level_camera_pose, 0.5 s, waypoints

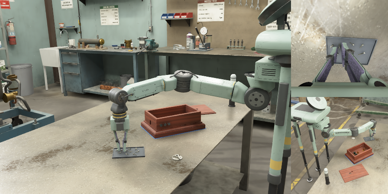R -131 571 1192, 0 100 0, 100 0 9, 12. Base. Camera 1359, -1 27 96, 100 3 0
R467643548500600500600500509012 B500500500

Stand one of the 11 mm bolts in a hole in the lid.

R467644548501600501599499511012
